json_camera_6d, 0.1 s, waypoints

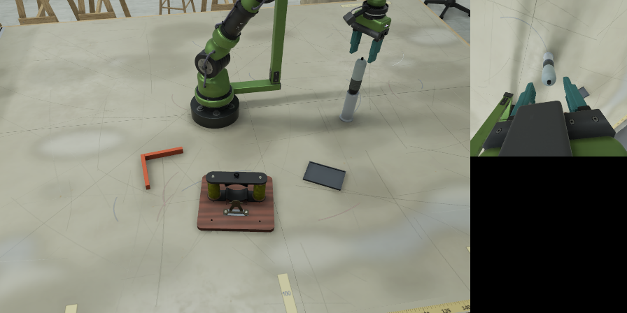R 387 -314 1186, 0 69 72, 62 56 -54, 58. Camera 1652, 0 -70 -72
{"arm": {"position": [0.387, -0.314, 1.186], "rotation": [0.781, -0.452, 0.430, 0.624, 0.562, -0.543], "gripper": 0.058}}

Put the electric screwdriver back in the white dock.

{"arm": {"position": [0.387, -0.316, 1.181], "rotation": [0.782, -0.453, 0.429, 0.624, 0.561, -0.545], "gripper": 0.058}}
